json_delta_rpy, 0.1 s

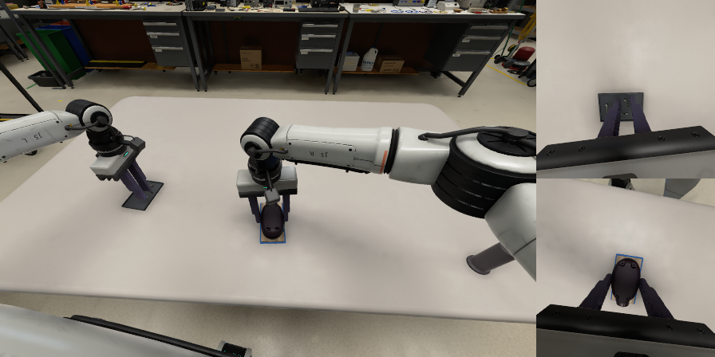R 445 68 50, 2 -8 -100, -22 97 -9, 64. L 459 477 37, -1 0 -100, -99 -15 1, 22. Base. Head 12 47. Camera 148 16 528, 67 14 -73, 20 -98 0

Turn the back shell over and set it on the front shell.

{"right": {"position": {"x": -0.1, "y": 0.0, "z": 0.0}, "rotation": {"roll": 0.1, "pitch": -0.5, "yaw": 0.2}, "grip": 0.42}}
